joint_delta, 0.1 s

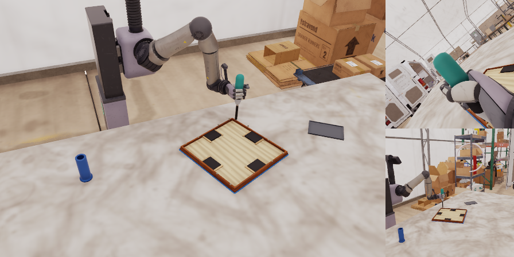R joints 140 31 -13 127 37 104 75, 417 -451 181, 82 -55 11, -56 -82 9, 0, tips 31 50 88, 16 28 64, 4 26 63, -7 23 60. Torso joints 644. Base. Camera -233 -1495 914, 28 74 -61, 94 -35 0

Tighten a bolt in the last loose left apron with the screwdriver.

R490503501497497503506500t498511493i500508477m500514484r499512483 B500500500
